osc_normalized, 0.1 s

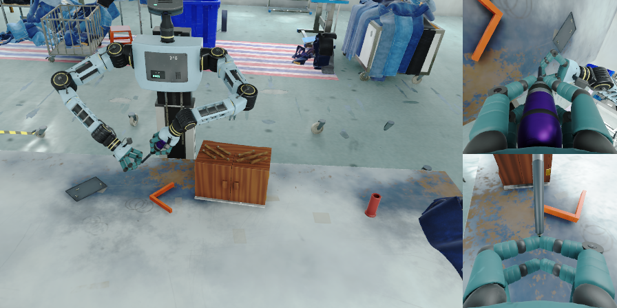R 433 -89 836, 20 74 -64, 97 -26 0, 0, tips 19 -5 108, 19 4 108, -19 6 109, -19 -6 109. L 452 -4 954, -17 -62 -77, 2 -78 63, 8, tips 18 12 130, 19 -12 130, -19 -6 129, -19 4 129. Base. Camera 1777 289 1832, -83 2 -56, -1 100 5

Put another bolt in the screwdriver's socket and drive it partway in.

[0.004, 0.003, -0.002, 0.000, 0.000, 0.000, 1.00, 0.000, 0.000, 0.000, 0.000, 0.000, 0.000, 0.000, 0.000, 0.000, 0.000, 0.000, 0.000, 0.000, 0.000, 0.000, 0.000, 0.000, 0.000, 1.00, 0.000, 0.000, 0.000, 0.000, 0.000, 0.000, 0.000, 0.000, 0.000, 0.000, 0.000, 0.000, 0.000, 0.000, 0.000]
